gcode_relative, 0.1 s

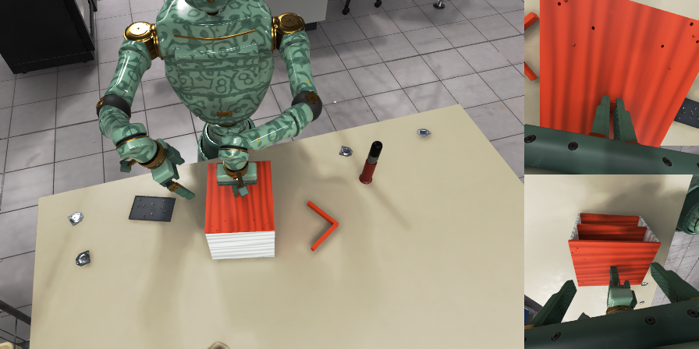R 598 -99 343, -11 41 -91, -97 -25 0, 110. L 572 42 208, 0 0 -100, -4 -100 0, 7. Base. Camera 1227 75 1219, -58 3 -82, 8 100 -2

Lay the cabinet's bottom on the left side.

T2 G91 G1 X0.0 Y1.0 Z-1.2 A0.0 B0.0 C0.0 S0.0
